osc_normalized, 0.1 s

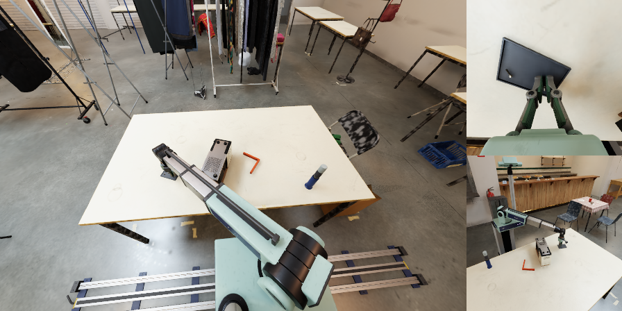R 611 511 778, -2 1 -100, 8 -100 -1, 6. Base. Camera 30 163 1658, 62 -5 -78, -9 -100 0

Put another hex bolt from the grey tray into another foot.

[0.000, 0.000, 0.007, 0.000, 0.000, 0.000, 0.99, 0.000, 0.000, 0.000]
